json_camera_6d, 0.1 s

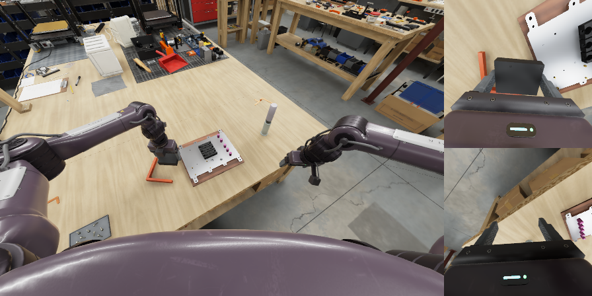R 303 71 631, 1 34 94, -100 -3 2, 88. L -264 47 740, 0 57 82, 100 5 -3, 90. Base. Head 0 55. Camera 714, 0 -57 -82
{"right": {"position": [0.303, 0.071, 0.631], "rotation": [-0.036, 0.941, -0.337, -0.999, -0.032, 0.017], "gripper": 0.088}, "left": {"position": [-0.264, 0.047, 0.740], "rotation": [0.061, -0.818, 0.572, 0.998, 0.050, -0.034], "gripper": 0.090}, "base": [0.000, 0.000, 0.000], "head": [-0.002, 0.959]}

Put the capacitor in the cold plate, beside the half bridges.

{"right": {"position": [0.303, 0.071, 0.631], "rotation": [-0.037, 0.941, -0.337, -0.999, -0.033, 0.017], "gripper": 0.088}, "left": {"position": [-0.228, 0.033, 0.745], "rotation": [0.394, -0.753, 0.527, 0.919, 0.324, -0.224], "gripper": 0.080}, "base": [0.000, 0.000, 0.000], "head": [-0.001, 0.959]}
